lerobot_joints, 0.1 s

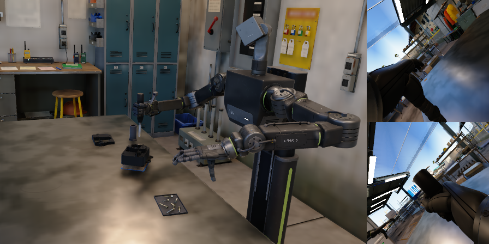R joints -5 61 -4 109 163 -32 -16, 479 -244 290, 6 100 6, 98 -7 16, 0, tips 30 54 86, 16 29 62, 5 27 61, -7 23 58, -17 23 58. L joints 62 87 -67 107 92 -23 -5, 543 370 258, 39 -16 -91, -84 34 -43, 81, tips 12 28 93, 18 -106 93, 3 -106 95, -10 -106 92, -25 -102 73. Torso joints 711. Base. Camera 1024 1227 699, -44 -85 -28, -90 44 6
{"right_j1.pos": -4.5, "right_j2.pos": 61.1, "right_j3.pos": -3.8, "right_j4.pos": 108.8, "right_j5.pos": 163.0, "right_j6.pos": -31.8, "right_j7.pos": -16.3, "right_grip.pos": 0, "right_thumb_x.pos": 29.6, "right_thumb_y.pos": 54.0, "right_thumb_z.pos": 86.2, "right_index_x.pos": 16.4, "right_index_y.pos": 29.3, "right_index_z.pos": 61.8, "right_middle_x.pos": 4.7, "right_middle_y.pos": 27.2, "right_middle_z.pos": 60.9, "right_ring_x.pos": -7.1, "right_ring_y.pos": 23.3, "right_ring_z.pos": 58.4, "right_little_x.pos": -16.9, "right_little_y.pos": 22.8, "right_little_z.pos": 57.6, "left_j1.pos": 62.0, "left_j2.pos": 87.1, "left_j3.pos": -67.2, "left_j4.pos": 107.3, "left_j5.pos": 91.6, "left_j6.pos": -23.3, "left_j7.pos": -5.1, "left_grip.pos": 100, "left_thumb_x.pos": 12.2, "left_thumb_y.pos": 27.5, "left_thumb_z.pos": 92.9, "left_index_x.pos": 17.8, "left_index_y.pos": -106.1, "left_index_z.pos": 93.2, "left_middle_x.pos": 3.3, "left_middle_y.pos": -106.3, "left_middle_z.pos": 94.8, "left_ring_x.pos": -10.4, "left_ring_y.pos": -106.5, "left_ring_z.pos": 91.8, "left_little_x.pos": -24.8, "left_little_y.pos": -102.3, "left_little_z.pos": 73.5, "t1.pos": 711.5, "forward.pos": 0.0, "left.pos": 0.0, "turn_left.pos": 0.0}

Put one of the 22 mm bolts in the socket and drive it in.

{"right_j1.pos": -7.2, "right_j2.pos": 59.4, "right_j3.pos": -1.5, "right_j4.pos": 108.6, "right_j5.pos": 162.6, "right_j6.pos": -32.5, "right_j7.pos": -15.9, "right_grip.pos": 0, "right_thumb_x.pos": 28.0, "right_thumb_y.pos": 63.1, "right_thumb_z.pos": 80.3, "right_index_x.pos": 17.5, "right_index_y.pos": 38.0, "right_index_z.pos": 41.9, "right_middle_x.pos": 4.6, "right_middle_y.pos": 37.4, "right_middle_z.pos": 42.2, "right_ring_x.pos": -8.5, "right_ring_y.pos": 35.8, "right_ring_z.pos": 37.6, "right_little_x.pos": -19.8, "right_little_y.pos": 34.9, "right_little_z.pos": 39.6, "left_j1.pos": 62.0, "left_j2.pos": 87.1, "left_j3.pos": -67.2, "left_j4.pos": 107.3, "left_j5.pos": 91.6, "left_j6.pos": -23.4, "left_j7.pos": -5.0, "left_grip.pos": 100, "left_thumb_x.pos": 12.1, "left_thumb_y.pos": 27.7, "left_thumb_z.pos": 92.8, "left_index_x.pos": 17.7, "left_index_y.pos": -105.7, "left_index_z.pos": 93.8, "left_middle_x.pos": 2.9, "left_middle_y.pos": -106.9, "left_middle_z.pos": 94.3, "left_ring_x.pos": -10.4, "left_ring_y.pos": -106.6, "left_ring_z.pos": 91.7, "left_little_x.pos": -24.5, "left_little_y.pos": -102.8, "left_little_z.pos": 73.2, "t1.pos": 711.3, "forward.pos": 0.0, "left.pos": 0.0, "turn_left.pos": 0.0}
